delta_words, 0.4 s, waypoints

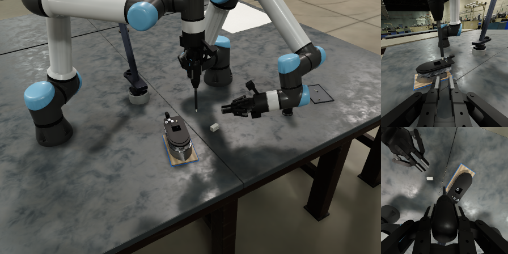R -13 555 1027, -1 100 -1, -71 -1 -70, 35. L 108 724 1021, -97 21 8, 10 9 99, 16. Camera 865, -3 62 78, 100 5 0

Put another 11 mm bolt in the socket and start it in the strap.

R left 78 down 8 away 17 tipaway 0 close 35 L right 71 up 40 away 35 tipnear 22 cw 4 tipright 8
